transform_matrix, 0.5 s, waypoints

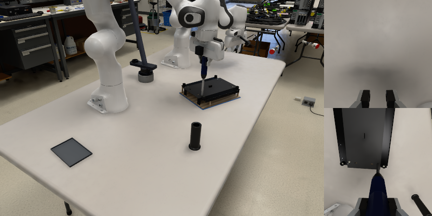R 436 -107 994, 0 0 -100, 92 -40 0, 29. L 401 501 891, 0 1 -100, -34 -94 -1, 24. Camera 842 -1113 1375, -47 72 -51, 84 54 -1
right matrix: 0.402 0.916 -0.003 0.436 0.916 -0.402 -0.001 -0.107 -0.003 -0.003 -1.000 0.994; gripper: 0.029
left matrix: 0.940 -0.340 0.004 0.401 -0.340 -0.940 0.006 0.501 0.001 -0.007 -1.000 0.891; gripper: 0.024

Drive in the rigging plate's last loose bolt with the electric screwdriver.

right matrix: 0.416 0.909 -0.002 0.437 0.909 -0.416 -0.002 -0.109 -0.002 -0.001 -1.000 0.988; gripper: 0.000
left matrix: 0.940 -0.340 0.004 0.400 -0.340 -0.940 0.006 0.501 0.002 -0.007 -1.000 0.892
